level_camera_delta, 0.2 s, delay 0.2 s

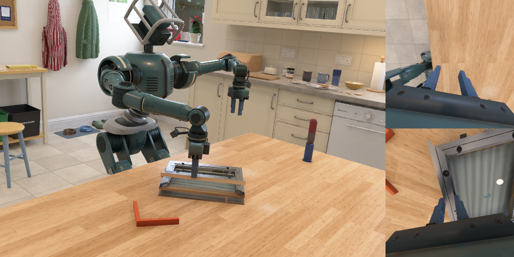R 44 516 1230, 0 100 1, 9 -1 100, 23. L 253 429 1851, 0 100 -1, 57 -1 -82, 44. Base. Camera 614, 2 28 96, 100 -7 0

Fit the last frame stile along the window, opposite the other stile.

R500525498499500500477 L500502507501500500500 B500500500
